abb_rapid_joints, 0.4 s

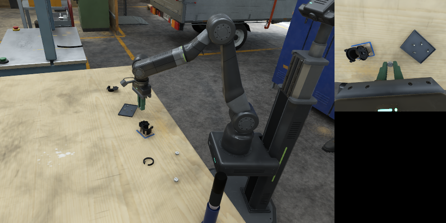R joints 4 31 83 0 66 147, 543 -102 840, -1 0 -100, 48 -87 0, 16. Torso joints 280. Base. Camera 513 942 1488, -8 -84 -54, -100 5 6
MoveAbsJ [4.2,31.0,82.8,-0.4,66.3,147.0], vmax, fine, tool0;
g_MoveTo 16.4;
Set_torso [280.2];
Set_base [0.0,0.0,0.0];

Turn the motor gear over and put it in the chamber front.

MoveAbsJ [-4.6,28.4,85.8,0.0,65.7,157.1], vmax, fine, tool0;
g_MoveTo 8.1;
